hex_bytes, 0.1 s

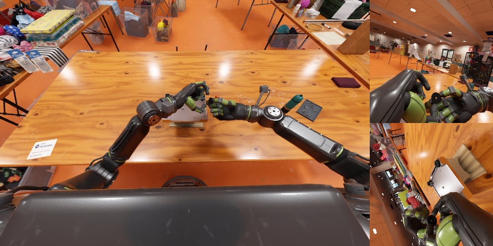R 93 351 315, -88 -47 -2, -42 76 49, 10, tips 18 30 106, 18 65 107, 6 45 63, -10 43 56, -22 42 51. L 87 354 318, 88 47 1, -22 44 -87, 21, tips 17 -22 107, 17 -72 108, 7 -44 74, -10 -41 66, -21 -39 59. Base. Head -1 58. Camera 602, 0 85 52, 100 0 0

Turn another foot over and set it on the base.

7FD8067A07F87907CEFFF8008008008008008008008008008008008008008008007FF8017737DA7D6826C67800800800800800800800800800800800800800800800800800800800800
